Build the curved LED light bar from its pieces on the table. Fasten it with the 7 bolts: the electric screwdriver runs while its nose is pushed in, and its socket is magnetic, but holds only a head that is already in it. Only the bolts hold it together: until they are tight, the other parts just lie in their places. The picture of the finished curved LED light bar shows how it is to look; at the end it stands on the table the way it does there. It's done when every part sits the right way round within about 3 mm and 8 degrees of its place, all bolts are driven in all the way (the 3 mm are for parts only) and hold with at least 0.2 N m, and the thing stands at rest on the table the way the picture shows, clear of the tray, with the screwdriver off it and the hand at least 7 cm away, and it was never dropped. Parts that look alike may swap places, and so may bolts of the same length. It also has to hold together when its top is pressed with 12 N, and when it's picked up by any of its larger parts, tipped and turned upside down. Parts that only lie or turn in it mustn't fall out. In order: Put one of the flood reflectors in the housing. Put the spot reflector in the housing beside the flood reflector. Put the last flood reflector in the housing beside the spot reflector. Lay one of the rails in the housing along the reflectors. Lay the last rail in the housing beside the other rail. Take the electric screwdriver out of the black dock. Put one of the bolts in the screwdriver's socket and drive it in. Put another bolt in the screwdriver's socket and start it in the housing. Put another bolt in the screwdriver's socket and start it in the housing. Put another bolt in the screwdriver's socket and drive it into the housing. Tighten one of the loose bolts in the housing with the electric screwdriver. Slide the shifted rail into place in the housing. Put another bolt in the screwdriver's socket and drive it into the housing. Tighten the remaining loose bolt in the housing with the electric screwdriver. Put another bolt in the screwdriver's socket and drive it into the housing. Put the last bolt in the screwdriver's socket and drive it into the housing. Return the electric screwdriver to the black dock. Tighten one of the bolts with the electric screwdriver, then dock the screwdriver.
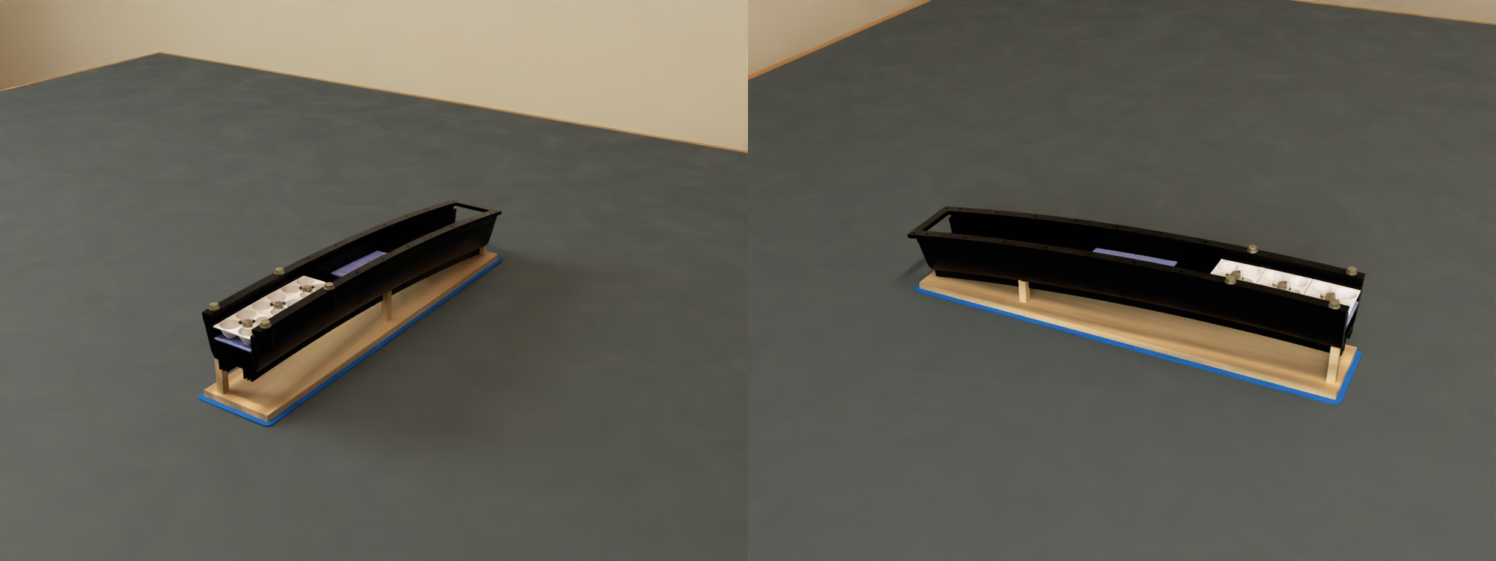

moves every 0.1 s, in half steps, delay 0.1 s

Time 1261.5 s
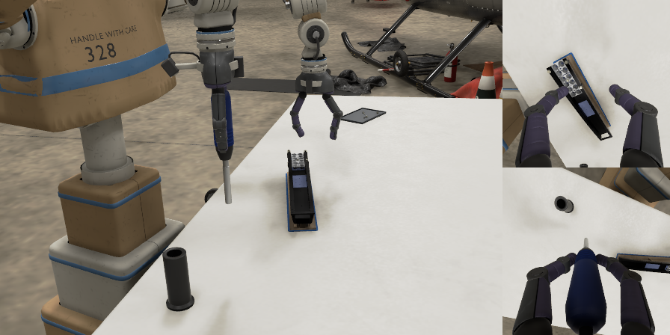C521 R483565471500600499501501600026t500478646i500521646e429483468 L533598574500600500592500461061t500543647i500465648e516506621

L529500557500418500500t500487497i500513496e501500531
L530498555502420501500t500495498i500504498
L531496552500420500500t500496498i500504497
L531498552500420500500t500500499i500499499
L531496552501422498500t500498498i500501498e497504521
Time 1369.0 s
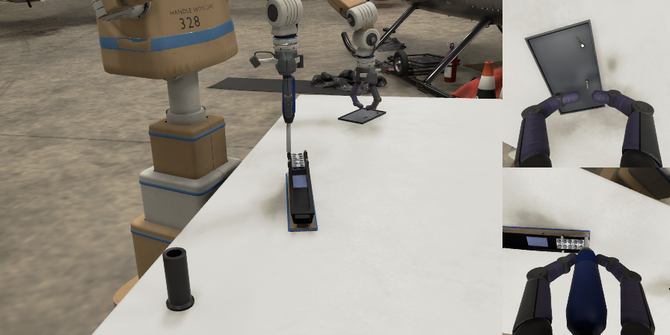C521 R517587586501600500503500600025t500479645i500521646e465498578 L586623699500600501558501419015t500516629i500484631e555522732

hold
R494510499
hold
hold
R496512500
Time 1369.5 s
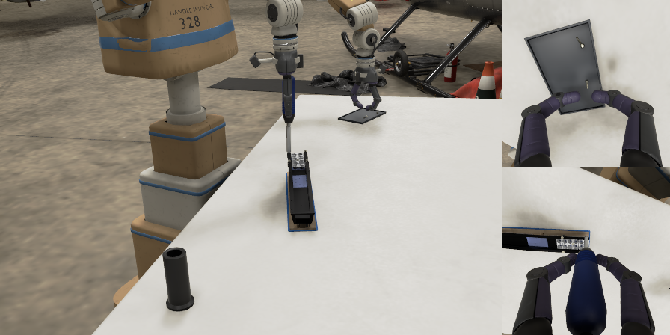C521 R517587586501600500504500600025t500479645i500521646e465498577 L586623699499600501558501419015t500516629i500484631e555522732

hold
hold
R496510498
hold
hold
R494512499
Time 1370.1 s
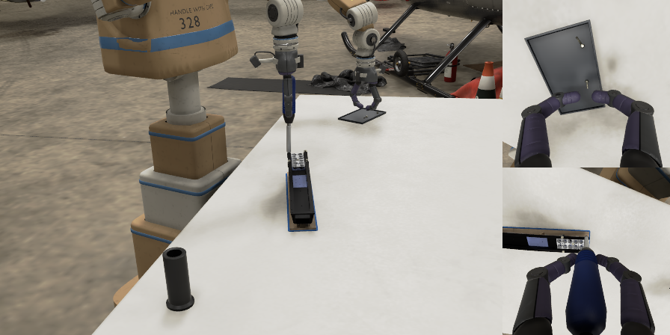C521 R517587586501600500504500600025t500479645i500521646e465498578 L586623699499600501558501419015t500516629i500484631e555522732

hold
hold
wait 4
Re507582484
hold
Ri500461478
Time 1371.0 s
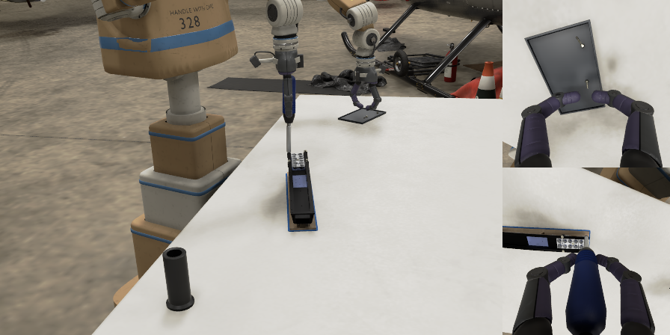C521 R517587587501600499504501600025t500479645i500520646e465503576 L586623699500600501558501419015t500516629i500484631e555522732

hold
Rt500528487
hold
hold
hold
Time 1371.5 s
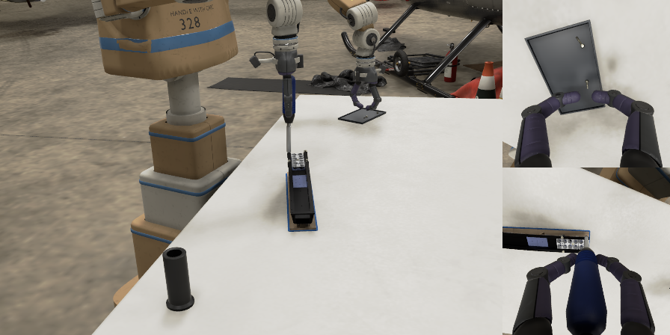C521 R517587586501600500504500600025t500479645i500521646e465507575 L586623699500600501558501419015t500516629i500484631e555522732

hold
hold
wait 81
Rt500521491i500468486 Li500501500
Rt500509497i500486496 L496510500500498500500t500498499i500504498
Rt500501500i500499500 L495526502498494499500t500496499i500507497
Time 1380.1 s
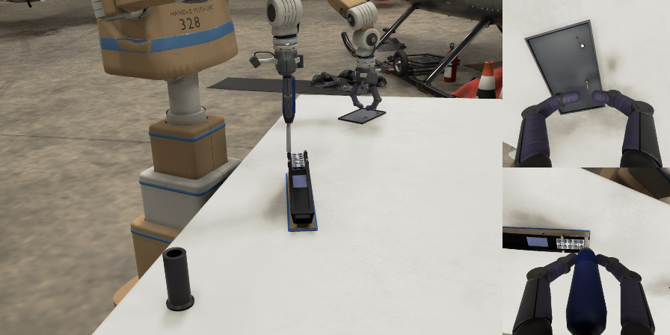C521 R517587586501600500504500600026t500479645i500521646e465507575 L586624699499600501559501419014t500516629i500485630e555523732

R496514500t500501500i500499500 L495532502t500500501i500500501
Rt500501500 L497526503
L496512500i500497502
L496502498
Rt500502499i500497499
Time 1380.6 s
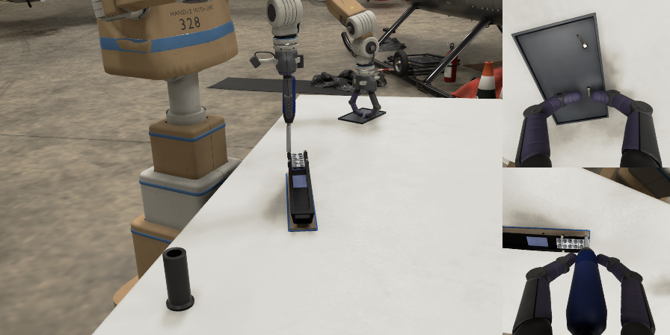C521 R517587586501600500504500600029t500477646i500523647e466507575 L586630699500600500561500420013t500515630i500486631e554527731

hold
R494512499500500500500t500508498i500488497
Rt500514496i500479493
Rt500517494i500476490
Ri500476490
R494510499
R494508499
R494500499e503492503
R493492501
